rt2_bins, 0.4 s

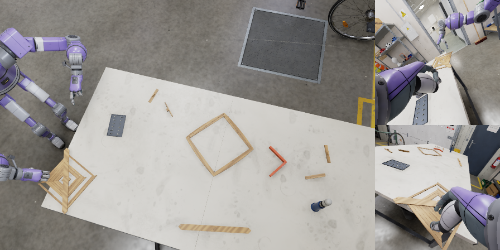R 634 -264 90, -16 24 -96, 91 41 -5, 28, tips 15 25 124, 21 68 125, 4 69 126, -13 69 122. L 500 192 164, 11 -18 -98, -52 83 -21, 0, tips 32 -78 95, 29 -110 122, 6 -40 64, -10 -38 59. Base. Camera 1581 -87 1689, -26 30 -92, 80 59 -3

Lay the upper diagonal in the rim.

0 131 131 115 97 108 171 179 128 128 128 128 128 128 128 128 128 128 128 128 128 128 128 128 128 128 255 128 128 128 128 128 128 128 128 128 128 128 128 128 128 128
